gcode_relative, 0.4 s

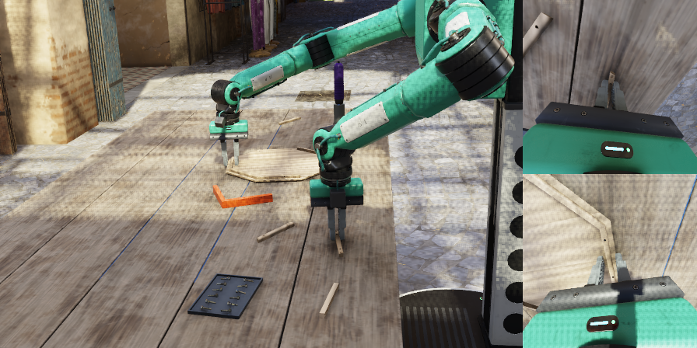R 683 -71 22, 0 0 -100, 99 13 0, 22. L 343 442 14, 0 0 -100, -99 -14 0, 8. Base. Camera 268 1773 589, 17 -94 -31, -99 -16 -5

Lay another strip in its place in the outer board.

T1 G91 G1 X-0.4 Y-0.7 Z4.1 A0.4 B-0.1 C0.0 S23.6
T2 G91 G1 X0.6 Y0.9 Z4.8 A0.0 B0.0 C0.0 S0.3
